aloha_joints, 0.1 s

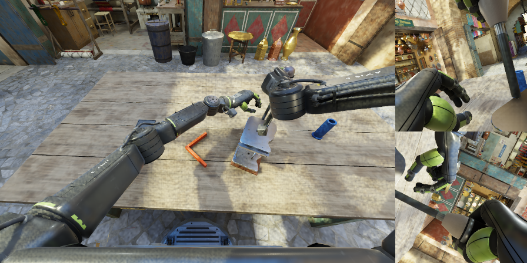R joints -46 138 41 128 31 -82 39, 521 -301 287, 46 -82 -33, 87 50 -4, 0, tips 15 41 123, 21 49 125, 6 44 123, -12 47 121, -27 46 107. L joints 65 -9 -70 41 137 -22 -62, 588 -262 144, 6 -75 -66, -51 55 -66, 13, tips 15 -33 125, 24 -60 126, 6 -61 125, -10 -41 66, -21 -39 59. Torso joints 357. Base. Head 0 50. Camera 100 -3 561, 64 0 -77, 0 -100 0
[1.140, -0.159, -1.229, 0.717, 2.397, -0.390, -1.084, 0.13, 0.015, -0.033, 0.125, 0.024, -0.060, 0.126, 0.006, -0.061, 0.125, -0.010, -0.041, 0.066, -0.021, -0.039, 0.059, -0.810, 2.401, 0.724, 2.241, 0.543, -1.428, 0.679, 0.00, 0.015, 0.041, 0.123, 0.021, 0.049, 0.125, 0.006, 0.044, 0.123, -0.012, 0.047, 0.121, -0.027, 0.046, 0.107, 0.357, 0.000, 0.000, 0.000, 0.001, 0.872]

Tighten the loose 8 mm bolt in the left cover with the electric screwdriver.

[1.140, -0.159, -1.228, 0.717, 2.398, -0.391, -1.085, 0.13, 0.015, -0.033, 0.125, 0.024, -0.061, 0.126, 0.007, -0.060, 0.126, -0.010, -0.041, 0.066, -0.021, -0.040, 0.059, -0.818, 2.403, 0.727, 2.238, 0.549, -1.422, 0.688, 0.00, 0.018, 0.065, 0.113, 0.018, 0.028, 0.114, 0.005, 0.041, 0.121, -0.012, 0.047, 0.122, -0.027, 0.045, 0.107, 0.357, 0.000, 0.000, 0.000, 0.001, 0.872]
